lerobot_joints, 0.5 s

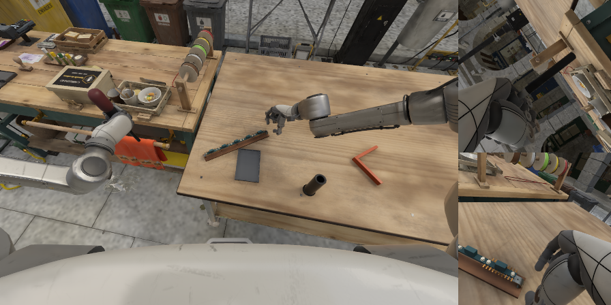R joints 68 56 -110 94 20 -10 92, 650 -185 38, -11 23 -97, 90 43 0, 21, tips 15 25 122, 17 77 123, 7 47 80, -11 44 71. L joints 61 81 -119 130 -50 -84 48, 540 376 253, 77 63 -6, -64 77 0, 0, tips 23 -67 113, 22 -45 68, 6 -44 69, -11 -41 63. Torso joints 753. Base. Head 0 58. Camera 125 1 677, 53 0 -85, 0 -100 0
{"right_j1.pos": 68.1, "right_j2.pos": 56.2, "right_j3.pos": -109.7, "right_j4.pos": 93.8, "right_j5.pos": 20.3, "right_j6.pos": -10.0, "right_j7.pos": 91.7, "right_grip.pos": 20, "right_thumb_x.pos": 15.5, "right_thumb_y.pos": 25.0, "right_thumb_z.pos": 122.1, "right_index_x.pos": 17.3, "right_index_y.pos": 76.7, "right_index_z.pos": 123.2, "right_middle_x.pos": 6.8, "right_middle_y.pos": 47.2, "right_middle_z.pos": 79.9, "right_ring_x.pos": -10.9, "right_ring_y.pos": 43.6, "right_ring_z.pos": 71.1, "left_j1.pos": 61.3, "left_j2.pos": 81.2, "left_j3.pos": -118.5, "left_j4.pos": 129.7, "left_j5.pos": -49.9, "left_j6.pos": -83.6, "left_j7.pos": 48.0, "left_grip.pos": 0, "left_thumb_x.pos": 23.2, "left_thumb_y.pos": -67.1, "left_thumb_z.pos": 113.4, "left_index_x.pos": 22.3, "left_index_y.pos": -45.2, "left_index_z.pos": 68.3, "left_middle_x.pos": 5.9, "left_middle_y.pos": -43.6, "left_middle_z.pos": 69.1, "left_ring_x.pos": -10.9, "left_ring_y.pos": -40.5, "left_ring_z.pos": 62.8, "t1.pos": 753.1, "forward.pos": 0.0, "left.pos": 0.0, "turn_left.pos": 0.0, "pan.pos": 0.0, "tilt.pos": 58.1}

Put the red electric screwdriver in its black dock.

{"right_j1.pos": 66.7, "right_j2.pos": 55.4, "right_j3.pos": -109.0, "right_j4.pos": 92.4, "right_j5.pos": 19.8, "right_j6.pos": -9.7, "right_j7.pos": 91.4, "right_grip.pos": 20, "right_thumb_x.pos": 15.5, "right_thumb_y.pos": 25.3, "right_thumb_z.pos": 122.1, "right_index_x.pos": 17.0, "right_index_y.pos": 76.9, "right_index_z.pos": 123.0, "right_middle_x.pos": 6.9, "right_middle_y.pos": 46.9, "right_middle_z.pos": 79.3, "right_ring_x.pos": -10.9, "right_ring_y.pos": 43.8, "right_ring_z.pos": 71.3, "left_j1.pos": 58.2, "left_j2.pos": 89.2, "left_j3.pos": -118.1, "left_j4.pos": 126.5, "left_j5.pos": -49.5, "left_j6.pos": -77.1, "left_j7.pos": 49.6, "left_grip.pos": 0, "left_thumb_x.pos": 24.6, "left_thumb_y.pos": -71.7, "left_thumb_z.pos": 110.6, "left_index_x.pos": 23.1, "left_index_y.pos": -49.1, "left_index_z.pos": 64.2, "left_middle_x.pos": 5.4, "left_middle_y.pos": -49.4, "left_middle_z.pos": 65.8, "left_ring_x.pos": -11.5, "left_ring_y.pos": -46.6, "left_ring_z.pos": 58.9, "t1.pos": 763.4, "forward.pos": 0.1, "left.pos": 0.2, "turn_left.pos": 0.0, "pan.pos": 0.0, "tilt.pos": 58.0}
